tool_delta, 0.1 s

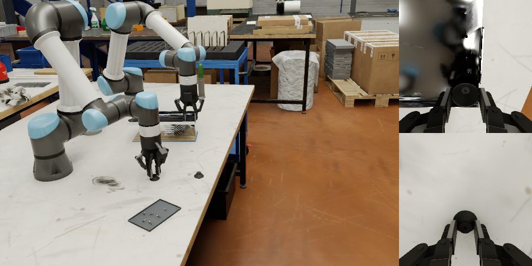R -201 665 1266, 0 100 0, -81 0 -59, 24. L -67 579 1610, 1 100 -1, 100 -1 -9, 37. Camera 703, -2 38 92, 100 4 0

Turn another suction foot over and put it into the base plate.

R500500500500500500489 L500500500500500500515
